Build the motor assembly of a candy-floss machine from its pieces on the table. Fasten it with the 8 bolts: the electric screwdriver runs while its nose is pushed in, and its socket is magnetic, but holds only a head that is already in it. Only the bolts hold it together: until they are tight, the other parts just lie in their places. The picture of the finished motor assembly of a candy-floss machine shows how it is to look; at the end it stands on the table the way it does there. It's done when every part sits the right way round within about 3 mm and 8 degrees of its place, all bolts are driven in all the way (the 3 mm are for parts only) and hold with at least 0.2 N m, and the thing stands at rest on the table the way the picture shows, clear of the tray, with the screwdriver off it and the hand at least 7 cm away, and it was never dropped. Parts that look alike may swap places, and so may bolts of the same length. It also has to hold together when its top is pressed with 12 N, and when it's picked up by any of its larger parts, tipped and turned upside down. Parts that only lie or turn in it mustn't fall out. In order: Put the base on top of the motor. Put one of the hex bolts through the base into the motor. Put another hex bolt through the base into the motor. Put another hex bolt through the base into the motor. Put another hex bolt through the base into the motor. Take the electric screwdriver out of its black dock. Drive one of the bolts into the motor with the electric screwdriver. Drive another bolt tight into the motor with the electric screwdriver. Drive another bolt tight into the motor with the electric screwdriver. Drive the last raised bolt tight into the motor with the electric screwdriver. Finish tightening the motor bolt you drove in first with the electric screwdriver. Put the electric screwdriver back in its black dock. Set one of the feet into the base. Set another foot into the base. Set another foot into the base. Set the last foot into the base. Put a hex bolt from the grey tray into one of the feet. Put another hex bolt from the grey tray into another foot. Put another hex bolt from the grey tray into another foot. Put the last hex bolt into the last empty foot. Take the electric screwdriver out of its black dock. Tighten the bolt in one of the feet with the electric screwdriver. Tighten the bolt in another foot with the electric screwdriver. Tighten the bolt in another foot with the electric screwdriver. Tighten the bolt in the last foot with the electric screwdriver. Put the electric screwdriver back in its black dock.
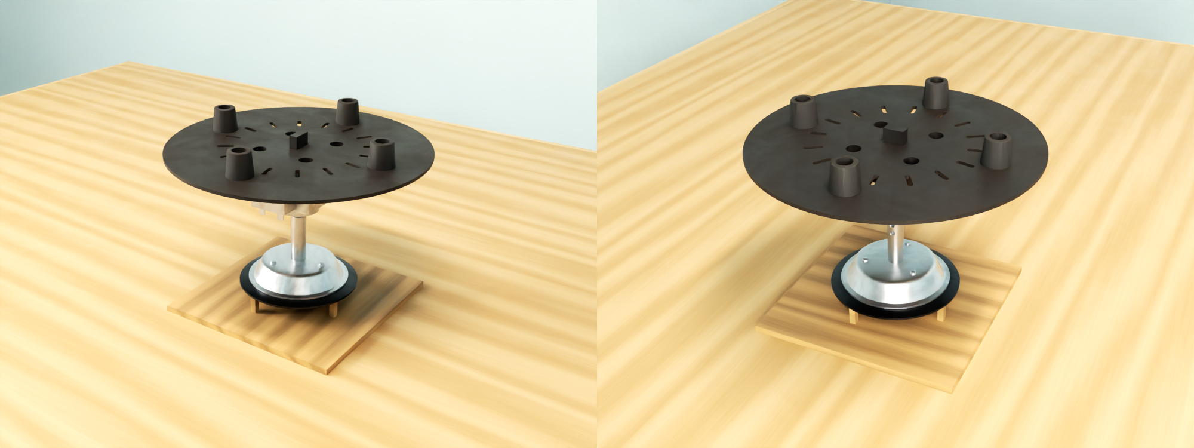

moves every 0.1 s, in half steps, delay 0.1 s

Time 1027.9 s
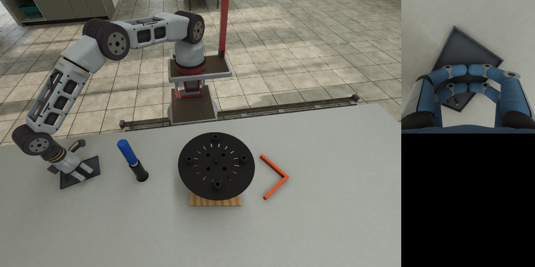C552 R374669335506600505585498448001t518491629i518508629m482509629r482491629e421568402

hold
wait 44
R500498500
R499496502
R499490502
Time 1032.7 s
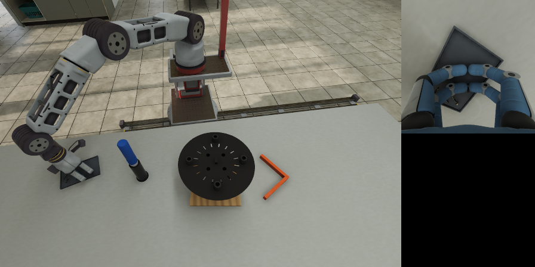C552 R374669335506600505585498448001t518491629i518508629m482509629r482491629e421567402

R499486502
R500488500
hold
hold
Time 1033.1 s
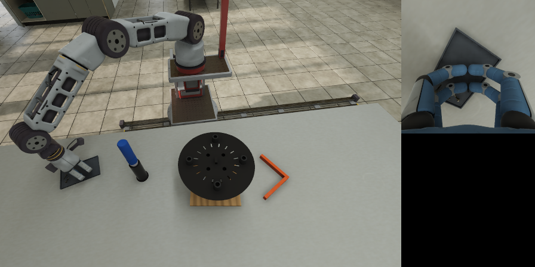C552 R374666336506600505585498448001t518491629i518508629m482509629r482490629e421566403

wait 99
R500498500
R501482503
R503462506503496499500
R507442513510484503500
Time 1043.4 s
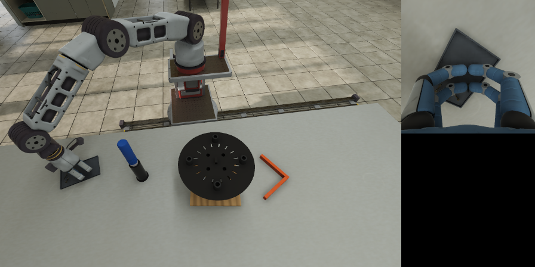C552 R374664336506600505585498448001t518491629i518508629m482509629r482490629e421563403

R514432517516474504500
R524420518520466505500
R535414520524462507500
R546412521526460507500
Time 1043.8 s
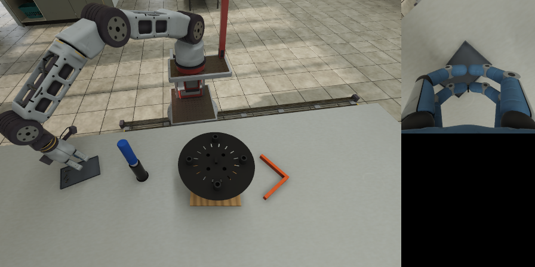C552 R378648340500598518594506467001t518491629i518508629m482509629r482491629e428553403

R554416521527458508500
R563422522526458510500
R572426522526458510500
R580432522528458511500
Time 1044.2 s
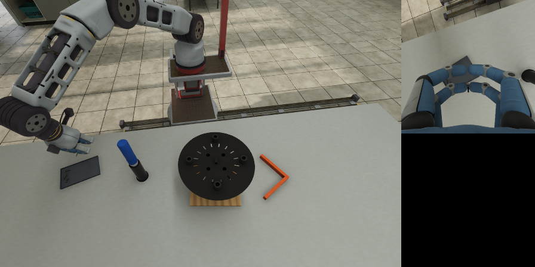C552 R390630345485593534599516499001t518491629i518508629m482509629r482491629e441539404

R583440519527458513500
R588446515525458512500
R593448511524460514500
R595454510524460514500
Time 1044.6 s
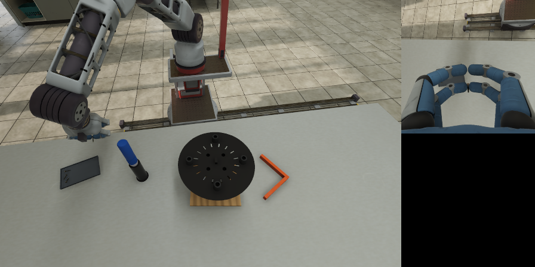C552 R407617349464583542592522534001t518491629i518508629m482509629r482491629e458527407

R596458513524462514500
R598464514523462515500
R601468516522462517500
R603474512521462519500
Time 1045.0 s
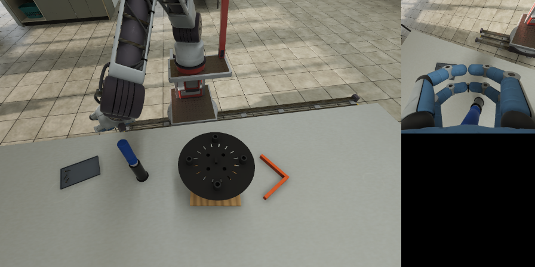C552 R428608352443570542574523563001t518491629i518508629m482509629r482491629e475520411

R604478508521462519500
R604480506520462518500
R605480504519462520500
R605486504520462522500
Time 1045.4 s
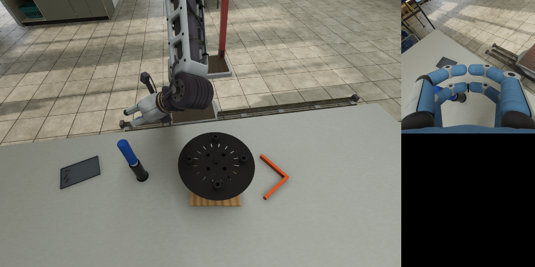C552 R450602354422555531549521585001t518491629i518508629m482509629r482491629e491517414

R606494502520462522500
R605498501519460524500
R603500500517458528500
R603502500516456529500
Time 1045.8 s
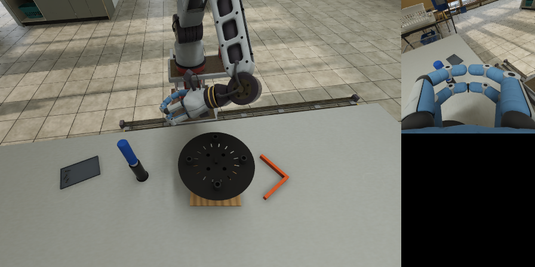C552 R473600354407536511518515597001t518491629i518508629m482509629r482491629e508519417

R600506497516456532500
R592508492514454533500
R583512487511456534500
R571510480508470523500
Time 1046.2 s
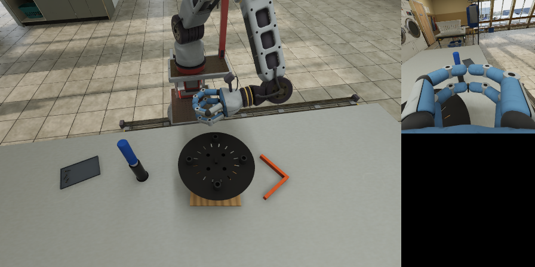C552 R494600352403513481481504598001t518491629i518508629m482509629r482491629e523524419

R559514469503484511500
R536512465
R516512468
R503508479500500500500
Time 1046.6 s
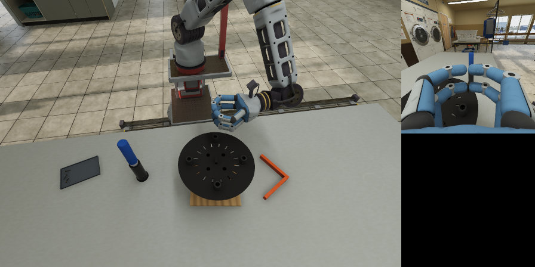C552 R504603346404506471471500596001t518491629i518508629m482509629r482491629e528530416

hold
hold
hold
hold
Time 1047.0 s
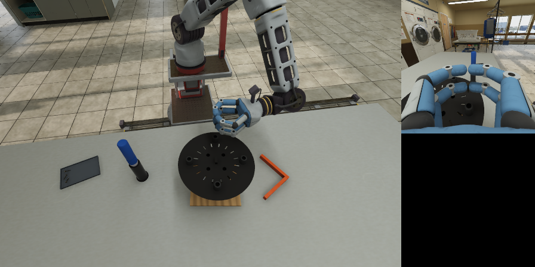C552 R505604344405506471471500596001t518491629i518508629m482509629r482491629e528531415

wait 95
R500502500
R500514500
R502528501
R502536501499500497500
R502538501
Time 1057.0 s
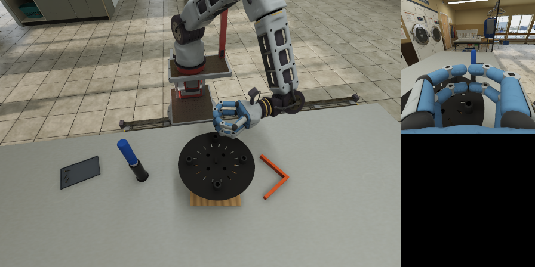C552 R505608344405506471471500596001t518491629i518508629m482509629r482491629e530534414

R500534500
R500528500
R500522500
R500516500
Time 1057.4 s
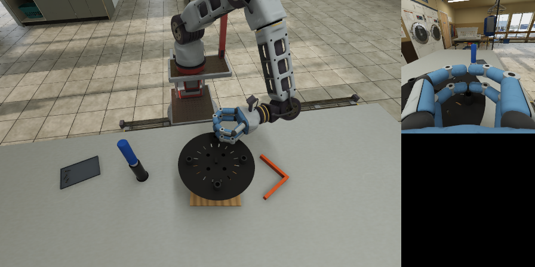C552 R505615344405507471471500596001t518491629i518508629m482509629r482491629e531538412

R498510499
hold
R500500500
hold
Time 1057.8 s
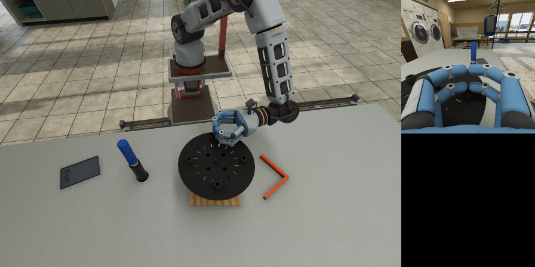C552 R505616344405507471471500596001t518491629i518508629m482509629r482491629e531539411

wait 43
R500502500
R500504500501500498500
R500504500
hold
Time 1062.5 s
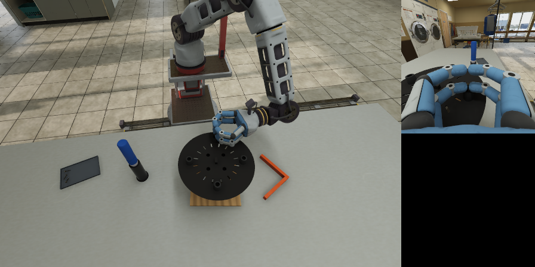C552 R505617344405508471471500596001t518491629i518508629m482509629r482491629e531539411

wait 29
Rt500499501i500502501m500501500r500501500
Rt500497502i500504502m500503501r500498501
Rt500496501i500505502m500504501r500496501
Rt500497501
hold
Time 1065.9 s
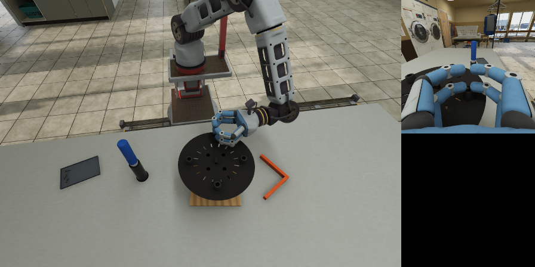C552 R505617344405508471471500596009t518488630i518512630m482512630r482488630e531539411

hold
hold
hold
hold
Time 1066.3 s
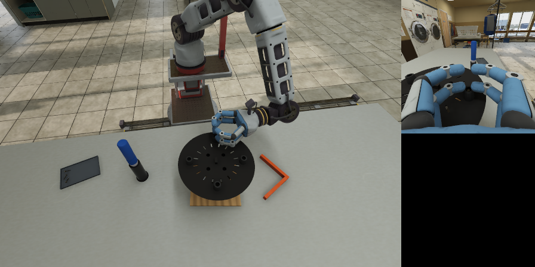C552 R505617344405508471471500596010t518487631i518513631m482512630r482487630e531539411

hold
hold
hold
hold
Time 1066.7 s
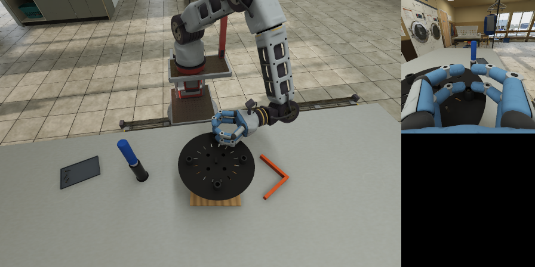C552 R505617344405508471471500596010t518487631i518513631m482512630r482487630e531539411

hold
hold
hold
hold
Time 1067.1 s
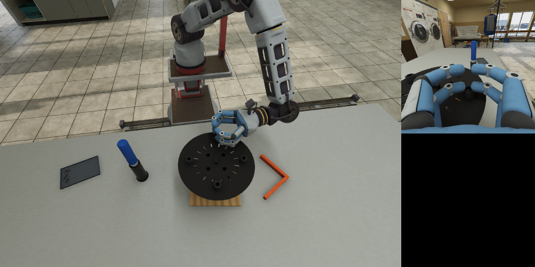C552 R505617344405508471471500596010t518487631i518513631m482512630r482487630e531539411

hold
hold
hold
hold
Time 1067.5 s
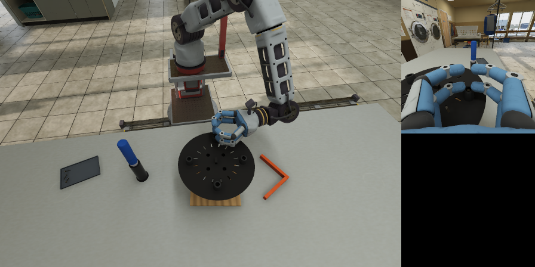C552 R505617344405508471471500596010t518487631i518513631m482512630r482487630e531539411

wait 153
R500492500
R499478502
R497470510
R493470521
R478474531
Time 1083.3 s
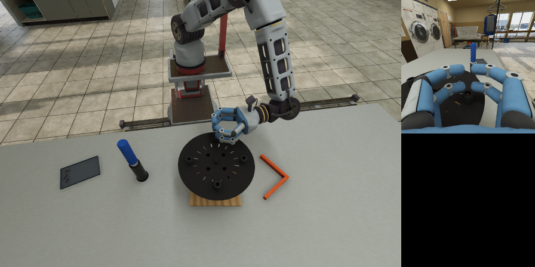C552 R504612345405508471471500596010t518487631i518513631m482512630r482487630e530534414

R453476535
R426480534500502500500
R408482529
R399486517499514490500
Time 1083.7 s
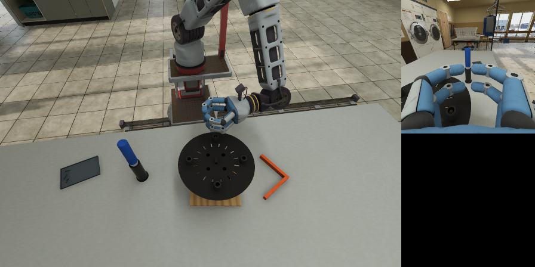C552 R492608352405508471471500596010t518487631i518513631m482512630r482487630e522525417

R397488508497534477500
R395490503495546472500
R395492503492546470500
R393496502492544470500
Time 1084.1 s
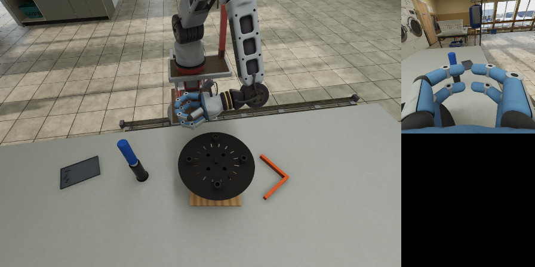C552 R469605355403523495496506600010t518487631i518513631m482512630r482487630e506519415

R393496499491542472500
R393498495487540474500
R396504494486538476500
R396508494486536476500
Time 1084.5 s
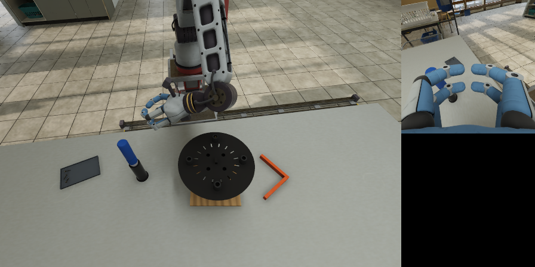C552 R446606355412543522529512595010t518487631i518513631m482512630r482487630e489518413

R394510493484536475500
R392510492483536477500
R393514490482536479500
R395516491481536480500
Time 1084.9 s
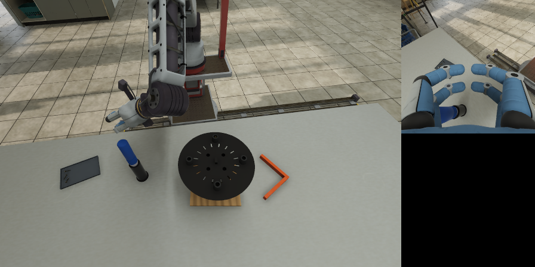C552 R424608354430561538556514581010t518487631i518513631m482512630r482487630e472521410

R393520490479536481500
R394524489479536481500
R396530485476536482500
R399538484475536484500
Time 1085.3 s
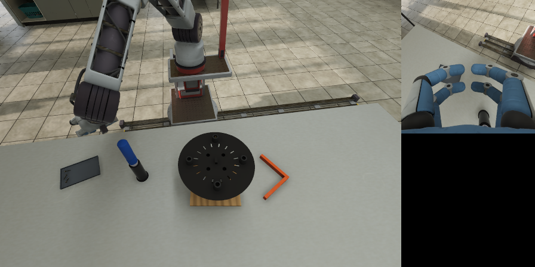C552 R401614351452576544579515560010t518487631i518513631m482512630r482487630e454529406

R400542485475536484500
R403548485472536484500
R407552487469538485500
R413560483468538487500
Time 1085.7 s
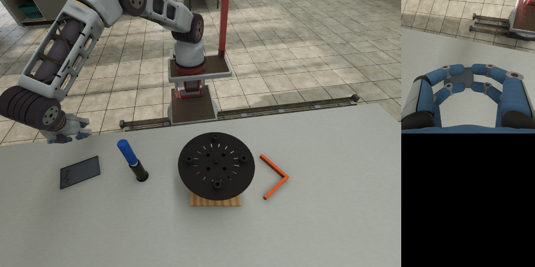C552 R380624348474589538594514532010t518487631i518513631m482512630r482487630e436543404

R420568483469538490500
R430576481468538491500
R442586481468538491500
R454590479472532493500
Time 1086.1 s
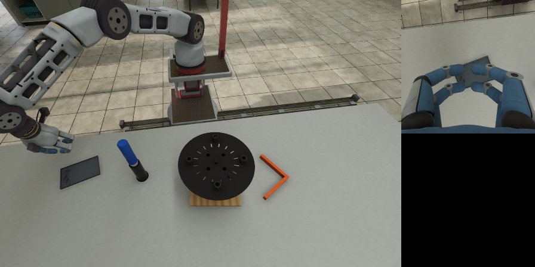C552 R364639343491597521600509501010t518487631i518513631m482512630r482487630e422558405

R468588480477522496500
R479578479485514498500
R487566481
R494546485
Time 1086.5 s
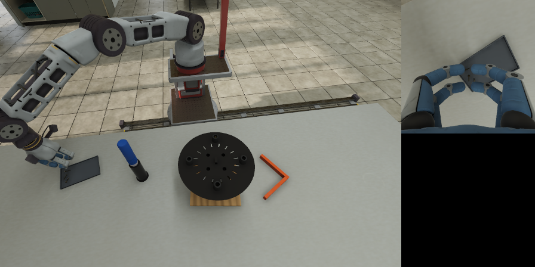C552 R358657339497600509599505484010t518487631i518513631m482512630r482487630e416571404

hold
hold
R500498500
hold
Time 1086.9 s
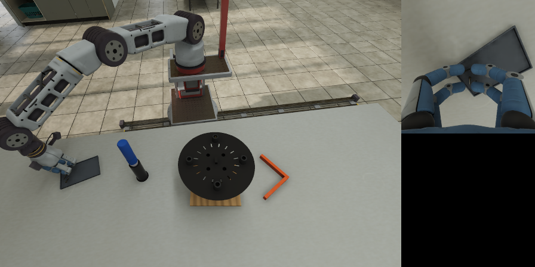C552 R358661337496600508599505485010t518487631i518513631m482512630r482487630e416574404

hold
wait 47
R500506500
R501516498
R501524498500502500500
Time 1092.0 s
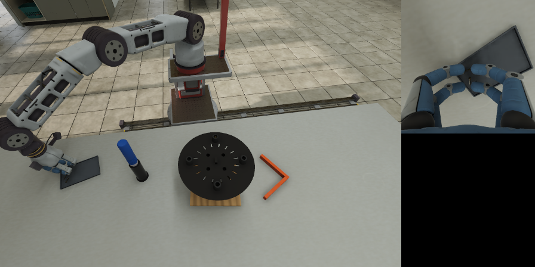C552 R358663337496600508599505485010t518487631i518513631m482512630r482487630e416575404

R500526500
R500526500
R503522499
R503514499
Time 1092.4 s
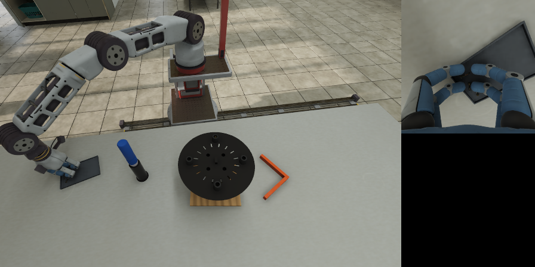C552 R358668337496600508599505484010t518487631i518513631m482512630r482487630e416578403

hold
R500504500
Rm500501501
Rr500500501
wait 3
Rt500499500
Rm500502501
hold
hold
Rm500502502
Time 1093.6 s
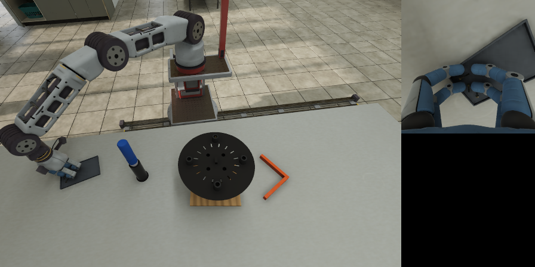C552 R358669337496600508599505484010t518487630i518513631m482513631r482487631e416578403

Rr500499501
hold
hold
Rt500501500
hold
hold
hold
hold
Rm500503502r500498501
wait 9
Rr500498502
Rm500504503
hold
hold
hold
hold
hold
Rr500497501
hold
hold
hold
Rr500498501
Rm500504502
hold
hold
hold
hold
Rm500503502
hold
hold
Rr500498500
hold
hold
Rr500499501
hold
hold
Rr500500501
hold
hold
hold
Rm500502502
hold
Rr500500501
hold
hold
hold
hold
hold
hold
hold
Rm500501501
hold
Rr500499500
Rr500500499
Rr500500499
Rr500500501
Rr500500501
hold
hold
hold
hold
hold
hold
hold
Rm500501502
hold
Rr500499500
hold
hold
Rm500502502
hold
hold
hold
hold
hold
Rr500500501
hold
hold
hold
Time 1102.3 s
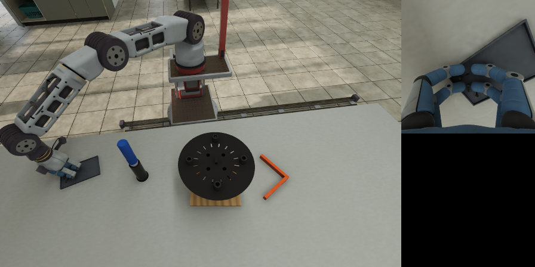C552 R358669337496600508599505484010t518487631i518513631m482513630r482487630e416578403

hold
hold
hold
hold
hold
hold
hold
Rr500500499
hold
Rm500502501
hold
hold
Rr500500501
hold
Rm500502502
hold
hold
hold
Rr500499500
Rm500502502
hold
Rr500499501
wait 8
Rm500502503
hold
Rr500499501
Rm500502502
hold
hold
hold
hold
hold
Rr500499500
hold
hold
Rt500502500i500498500m500499501r500502500
Rt500501499i500497499m500497499r500503499
R500502500t500502499i500496498m500496498r500504498
Rt500502499i500496498m500495498r500504498
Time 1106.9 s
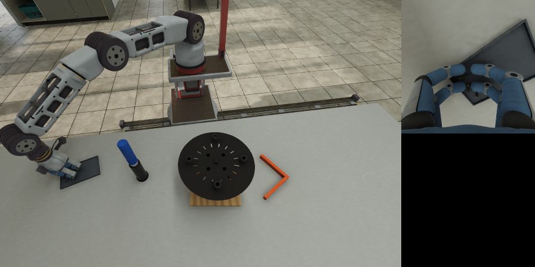C552 R358669337496600508599505484007t518489630i518511630m482511630r482489630e416578403

hold
hold
Rt500501500i500499500r500502500
Rt500501500i500499500m500498499r500503499
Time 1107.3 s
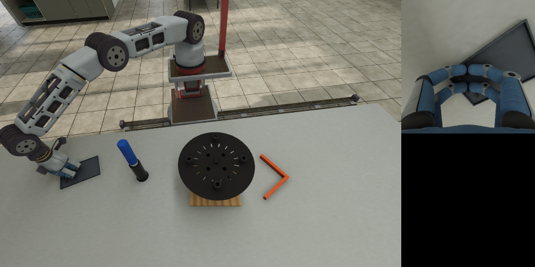C552 R358669337496600508599505484002t518490629i518508629m482509629r482490629e416578403

hold
hold
Rr500502499
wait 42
R500498500
R500494500
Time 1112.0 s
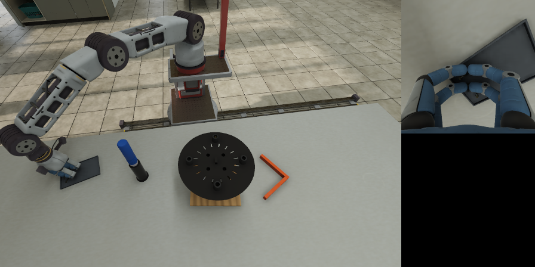C552 R358669337496600508599505484000t518491629i518507629m482509629r482491629e416578403

R502488501
R502486501
R500490500
hold
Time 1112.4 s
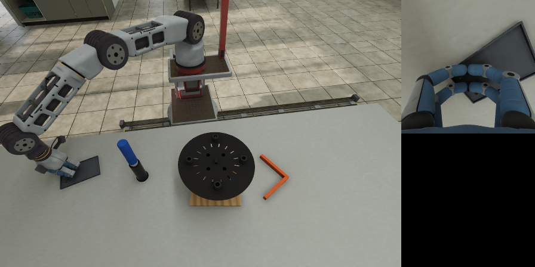C552 R358666337496600508599505484000t518491629i518507629m482509629r482491629e416576403

hold
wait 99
R500498500
R500486500
R503470499
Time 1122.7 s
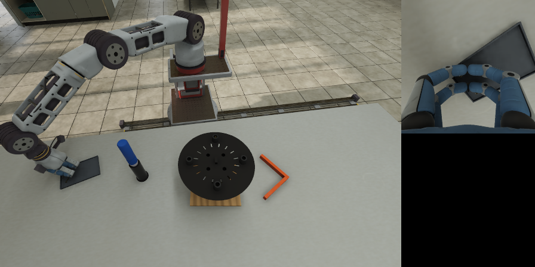C552 R358665337496600508599505484000t518491629i518507629m482509629r482491629e416576403

R505450498
R510432499
R519416499
R531404499
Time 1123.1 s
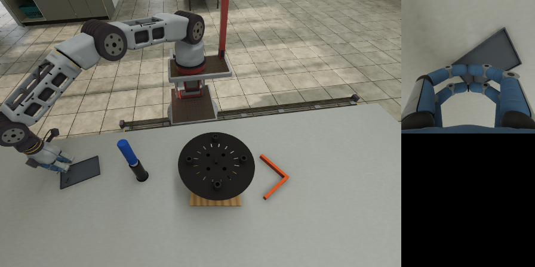C552 R361651337496600508599505484000t518491629i518507629m482509629r482491629e419565405

R543402497
R553408495
R565418495
R572424494
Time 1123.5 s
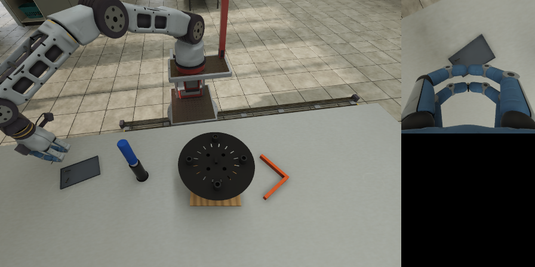C552 R372631336496600508599505484000t518491629i518507629m482509629r482491629e426548407

R581432490504496500500
R585440488508490502500
R587448487516478504500
R593450490523468508500
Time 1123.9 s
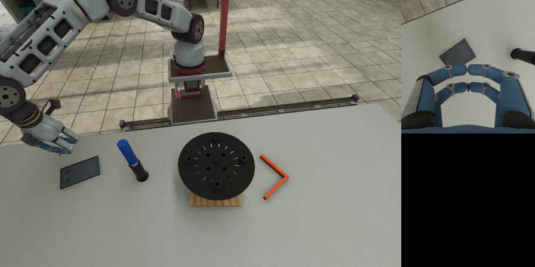C552 R390618334493599514599508493000t518491629i518507629m482509629r482491629e438537407

R598454489525464509500
R598456489526462510500
R601464488525462512500
R604468490523464513500
